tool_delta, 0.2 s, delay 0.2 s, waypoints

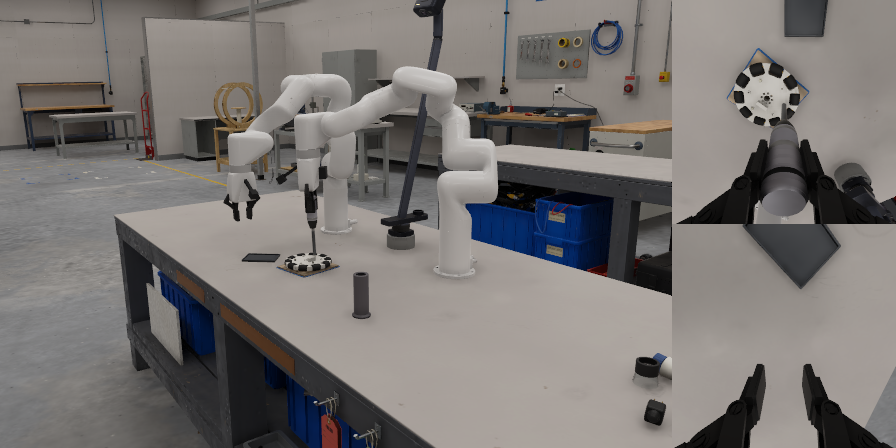R -342 454 2052, 0 100 0, -82 0 -57, 40. L -87 383 1849, 3 100 1, 15 -2 99, 34. Camera 1344, -1 24 97, 100 2 0

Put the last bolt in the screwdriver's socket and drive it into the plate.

R500500500500500499500 L498500506501501500467
